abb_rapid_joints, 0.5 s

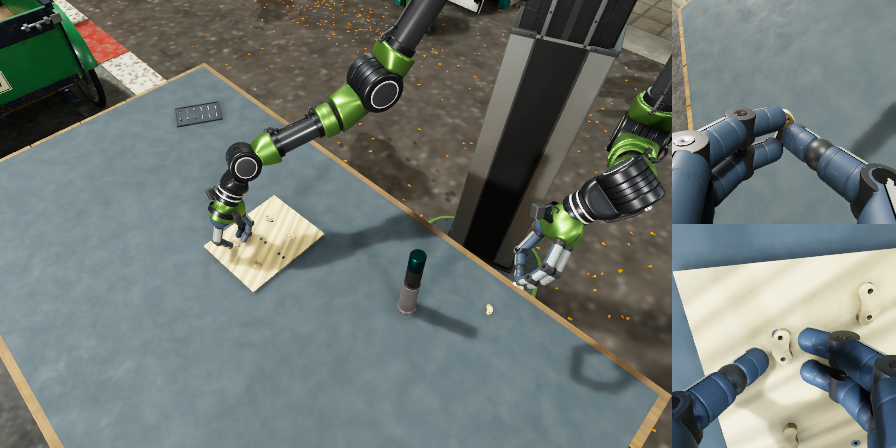R joints 39 27 50 21 -41 147, 561 -579 29, 0 0 -100, -95 30 0, 19, tips 0 -19 146, 12 18 147, -12 18 147. L joints -9 -4 122 34 -99 41, 528 75 253, 72 -22 -65, -61 -64 -47, 0, tips 0 7 144, 12 -8 145, -12 -7 145. Torso joints 698. Base. Camera 1097 -28 992, -56 -28 -78, -44 90 0
T_ROB_R: MoveAbsJ [39.2,27.2,50.4,20.8,-41.4,147.3], vmax, fine, tool0;
T_ROB_R: g_MoveTo 19.2;
T_ROB_R: Set_thumb [0.0,-18.7,145.6];
T_ROB_R: Set_index [11.5,17.5,146.9];
T_ROB_R: Set_middle [-11.5,17.5,146.5];
T_ROB_L: MoveAbsJ [-8.7,-4.0,122.1,33.8,-99.2,41.5], vmax, fine, tool0;
T_ROB_L: g_MoveTo 0.0;
T_ROB_L: Set_thumb [0.0,7.5,143.9];
T_ROB_L: Set_index [11.5,-7.5,145.3];
T_ROB_L: Set_middle [-11.5,-7.4,145.3];
Set_torso [698.5];
Set_base [0.0,0.0,0.0];

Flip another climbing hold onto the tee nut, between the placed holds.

T_ROB_R: MoveAbsJ [34.7,22.5,61.1,27.6,-49.2,124.5], vmax, fine, tool0;
T_ROB_R: g_MoveTo 19.5;
T_ROB_R: Set_thumb [0.0,-18.9,146.0];
T_ROB_R: Set_index [11.5,17.7,146.8];
T_ROB_R: Set_middle [-11.5,17.5,146.9];
T_ROB_L: MoveAbsJ [-6.2,1.7,122.3,48.8,-99.6,66.0], vmax, fine, tool0;
T_ROB_L: Set_thumb [0.0,3.3,142.3];
T_ROB_L: Set_index [11.5,-3.9,143.6];
T_ROB_L: Set_middle [-11.5,-3.7,143.6];
Set_base [0.0,0.1,0.0];
